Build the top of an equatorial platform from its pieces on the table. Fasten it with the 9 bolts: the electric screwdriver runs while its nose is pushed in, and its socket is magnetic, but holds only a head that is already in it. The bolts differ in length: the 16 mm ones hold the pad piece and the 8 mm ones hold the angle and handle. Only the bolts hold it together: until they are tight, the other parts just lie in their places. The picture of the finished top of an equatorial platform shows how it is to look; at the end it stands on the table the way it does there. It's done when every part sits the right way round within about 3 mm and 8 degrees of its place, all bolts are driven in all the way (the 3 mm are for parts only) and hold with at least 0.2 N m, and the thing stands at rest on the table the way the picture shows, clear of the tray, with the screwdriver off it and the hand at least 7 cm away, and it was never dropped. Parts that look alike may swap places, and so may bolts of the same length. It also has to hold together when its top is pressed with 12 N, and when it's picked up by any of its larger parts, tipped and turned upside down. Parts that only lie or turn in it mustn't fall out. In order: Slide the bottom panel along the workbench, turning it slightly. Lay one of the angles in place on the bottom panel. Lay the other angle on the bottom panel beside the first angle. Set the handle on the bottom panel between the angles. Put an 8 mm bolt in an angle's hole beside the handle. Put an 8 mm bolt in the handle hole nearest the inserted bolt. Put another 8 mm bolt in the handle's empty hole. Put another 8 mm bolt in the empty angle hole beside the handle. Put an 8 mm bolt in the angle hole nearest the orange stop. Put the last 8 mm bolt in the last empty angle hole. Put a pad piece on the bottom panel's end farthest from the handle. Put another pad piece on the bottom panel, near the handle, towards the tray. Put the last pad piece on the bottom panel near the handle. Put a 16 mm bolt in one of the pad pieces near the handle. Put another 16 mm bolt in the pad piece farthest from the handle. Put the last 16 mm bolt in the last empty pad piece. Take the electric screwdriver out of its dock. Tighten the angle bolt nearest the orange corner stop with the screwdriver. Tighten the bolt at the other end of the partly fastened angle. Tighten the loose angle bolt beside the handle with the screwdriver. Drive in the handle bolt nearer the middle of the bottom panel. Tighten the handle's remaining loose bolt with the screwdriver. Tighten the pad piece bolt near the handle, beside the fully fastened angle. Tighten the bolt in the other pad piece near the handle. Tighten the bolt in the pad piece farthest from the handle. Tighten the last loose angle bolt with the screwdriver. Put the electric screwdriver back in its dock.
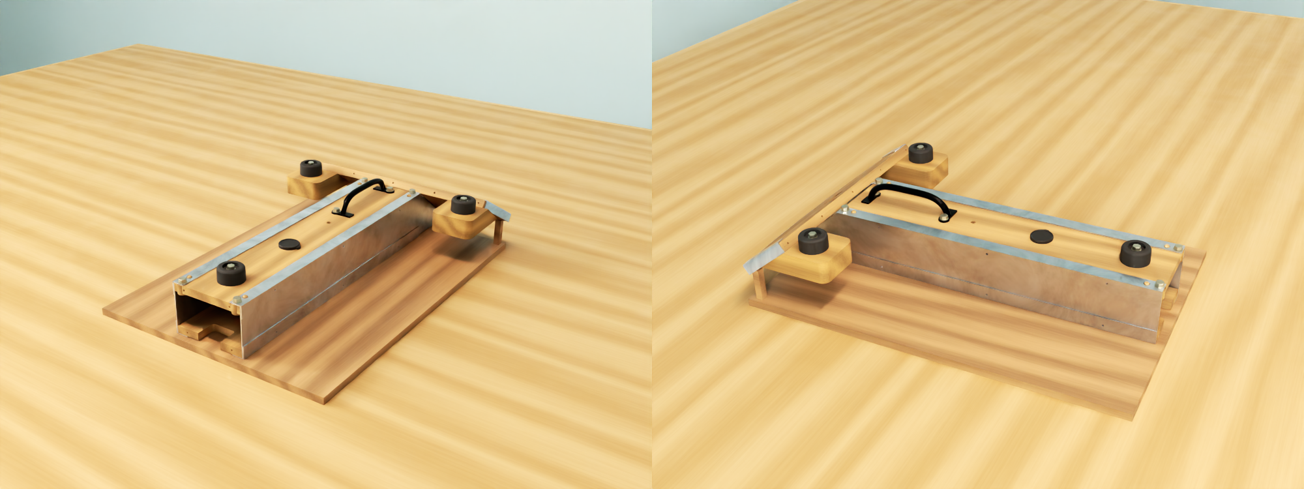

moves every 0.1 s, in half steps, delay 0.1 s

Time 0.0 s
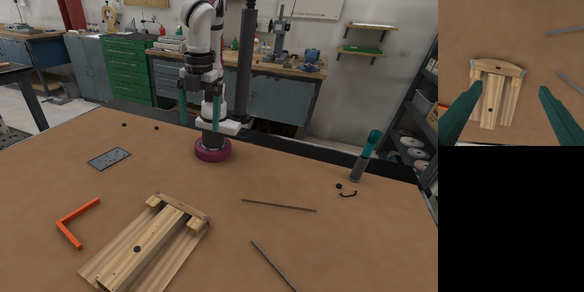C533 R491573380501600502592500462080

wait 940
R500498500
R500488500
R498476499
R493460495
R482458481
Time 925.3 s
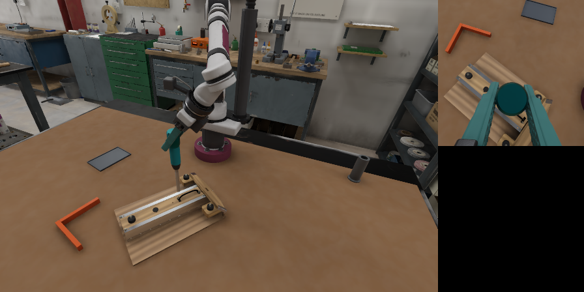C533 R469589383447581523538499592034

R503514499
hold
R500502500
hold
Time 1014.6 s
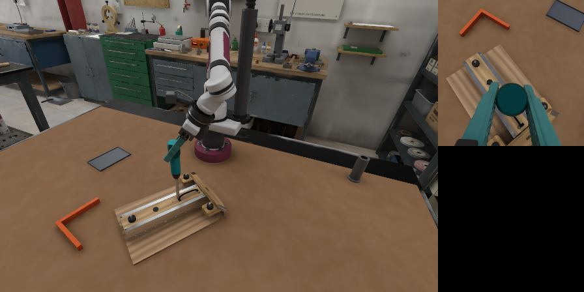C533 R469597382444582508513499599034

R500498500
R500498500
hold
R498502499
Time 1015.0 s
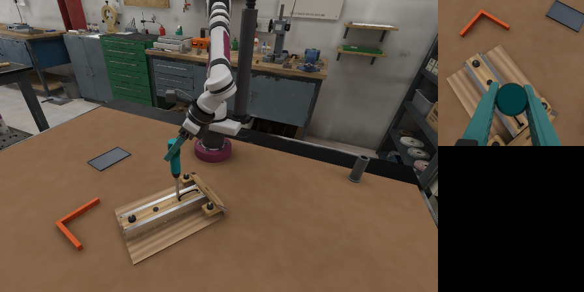C533 R469596382444582508513499599034

hold
R500502500
hold
hold
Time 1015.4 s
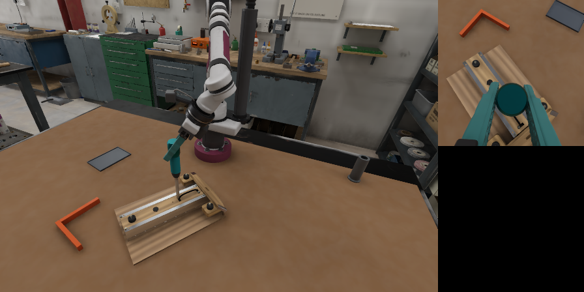C533 R469596382444582508513499599034

hold
hold
hold
hold
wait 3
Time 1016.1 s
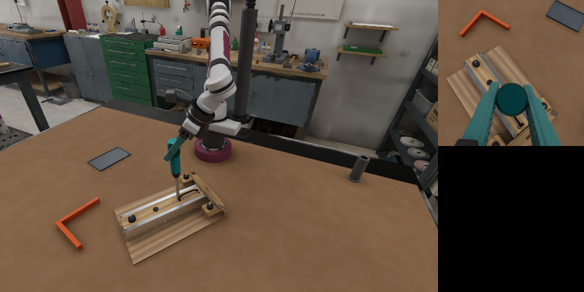C533 R469596382444582508513499599034

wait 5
R497504501499500497500
R492504503496500494500
R485504509493500491500
R478504517489500485500
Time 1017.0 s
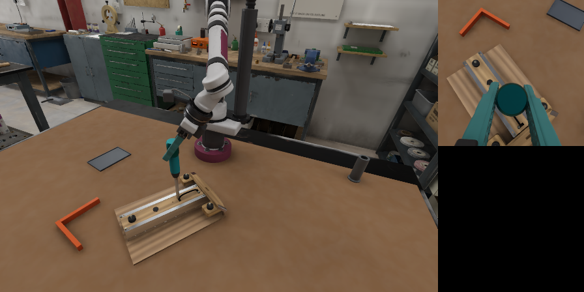C533 R468596383446584507513500599034

R470506520486502481500
R467508523485502479500
R467510521486502481500
R473510517488502486500
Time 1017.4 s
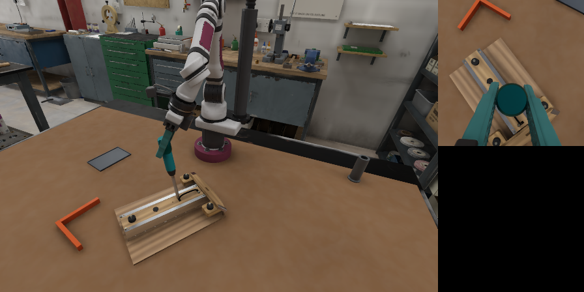C533 R462598387460592498513508599034

R482508512492502492500
R488506508494500498500
R498500504500500504500
R508496497504500510500
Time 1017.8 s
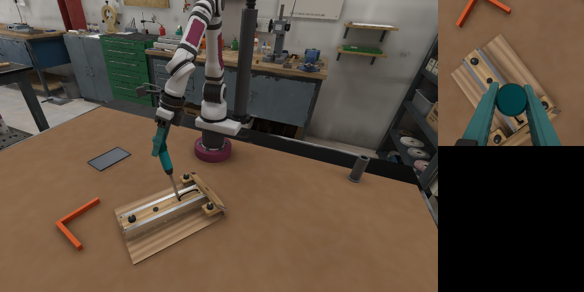C533 R459599389467594492514513598034

R511494494506500511500
R506494496506500507500
R503494499
R500492500
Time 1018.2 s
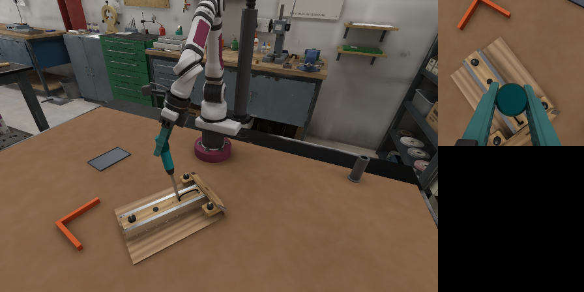C533 R461598388462592495514511598034

hold
R501496498
hold
hold
hold
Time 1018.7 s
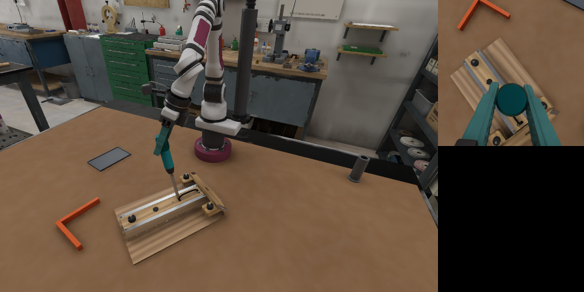C533 R461597388461592496514510599034

hold
hold
hold
R500498500
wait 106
R500496500
R498490499
R499480497500502500500
R501468498
R506458502503508503500
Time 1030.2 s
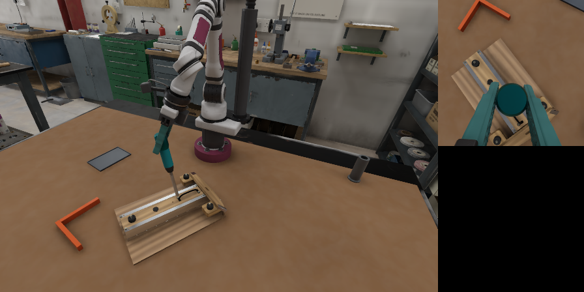C533 R461595388462592496514510599034

R513446505506518507500
R521452522510526508500
R532470548511534509500
R535486567513538510500
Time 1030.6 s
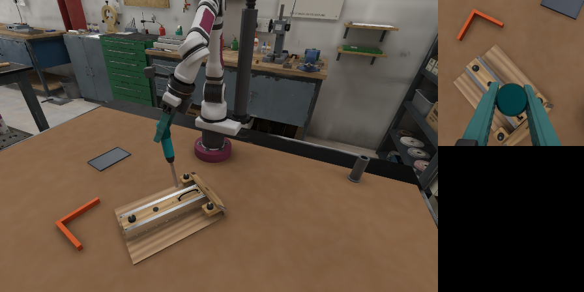C533 R463585390458591504524507597034

R536492574513540510500
R533498570514538508500
R529504560512534507500
R522514542510526506500
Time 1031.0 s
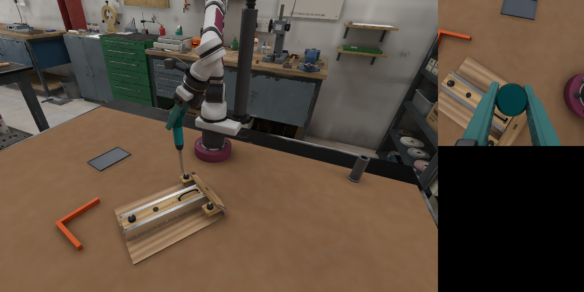C533 R470583404455586523549502587034

R513528521507518503500
R508530508506510502500
R504522502
R502512501
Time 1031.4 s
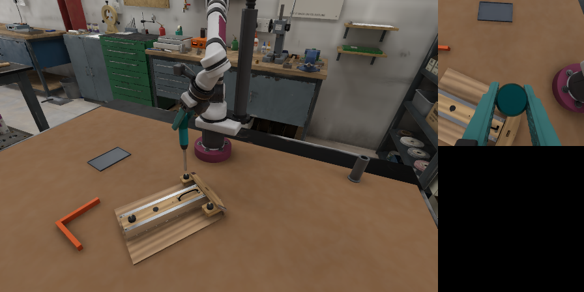C533 R474588409456583534560499580034

hold
R500500500
hold
hold
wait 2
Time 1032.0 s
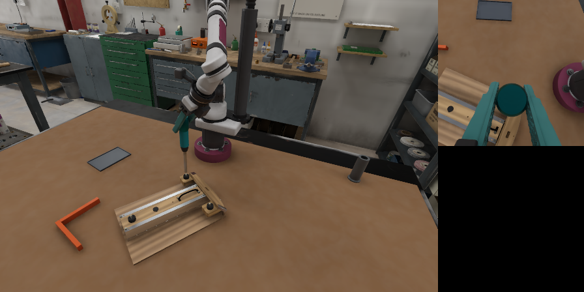C533 R474589409456583534560499580034

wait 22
R502502501
R502508501
R503510499
R501508498
R501506498
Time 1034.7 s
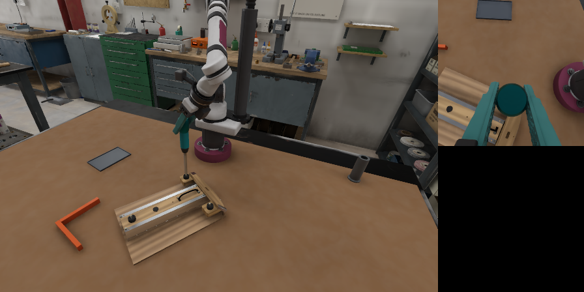C533 R474591409456583534560499580034

hold
R500502500
hold
hold
